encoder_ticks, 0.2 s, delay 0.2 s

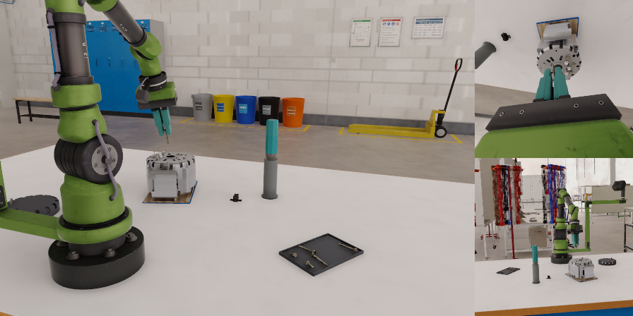R joints 14 -7 22 124 -15 53 -27, 343 47 200, 30 -2 -95, -36 92 -13, 8. Camera -504 -452 383, 91 31 -26, 33 -94 1
2205,1971,2302,3457,1877,2646,1744,8

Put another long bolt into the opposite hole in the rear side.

2201,1940,2352,3587,2089,2439,1784,0
